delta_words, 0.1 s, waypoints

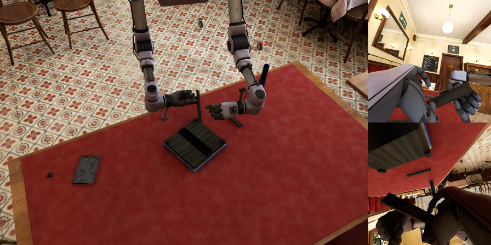R 71 991 958, 89 -38 -24, 43 58 69, 9, tips 15 29 109, 22 61 110, 5 45 63, -12 43 56, -28 40 51. L 111 999 910, -88 41 25, 46 57 68, 21, tips 15 -22 108, 23 -72 109, 5 -44 74, -11 -40 66, -27 -38 59. Base. Camera 1205, 0 77 64, 100 0 0

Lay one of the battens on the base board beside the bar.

R left 1 down 1 tipaway 0 close 9t505522488i498479486m500500500r500500500l500500500 L left 6 down 2 away 4t500499500i500501500m500500499r500500499l500500499 B500501500
